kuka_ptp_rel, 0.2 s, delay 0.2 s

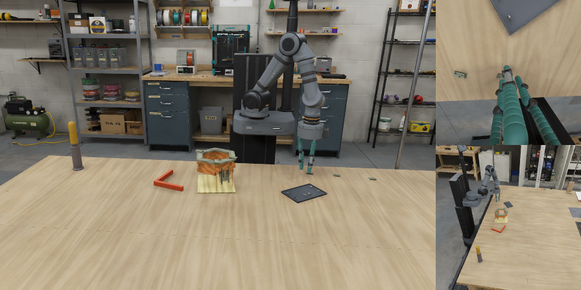R joints -2 -57 24 137 -6 21 11, 349 230 39, 1 0 -100, 70 -72 0, 32. Torso joints 680. Base. Camera 1678 -31 595, -94 -9 -33, -10 100 0

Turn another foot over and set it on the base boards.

PTP_REL {A1 1.02, A2 -1.66, A3 0.64, A4 -0.52, A5 1.14, A6 0.19, A7 -19.73}
